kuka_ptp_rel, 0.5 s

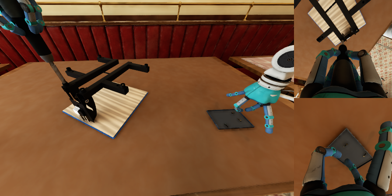R joints 85 43 -128 76 -65 38 109, 495 -311 808, -1 1 -100, -28 96 1, 15, tips 0 -14 112, 96 0 108, 0 14 111, -92 0 112. L joints 87 90 -82 122 -77 79 -47, 377 354 1083, 2 -3 -100, -8 -100 3, 22, tips 0 17 122, 17 0 123, 0 -18 122, -18 0 123. Torso joints 515. Base. Head 12 42. Camera 158 17 1115, 73 16 -67, 21 -98 0

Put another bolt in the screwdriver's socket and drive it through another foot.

R: GRIP(14.9)
L: PTP_REL {A1 -0.23, A2 0.02, A3 -0.07, A4 0.02, A5 -0.19, A6 -0.21, A7 -0.06}
L: GRIP(6.9)
L: SET_middle({middle_x 0.0, middle_y -0.5, middle_z 0.9})
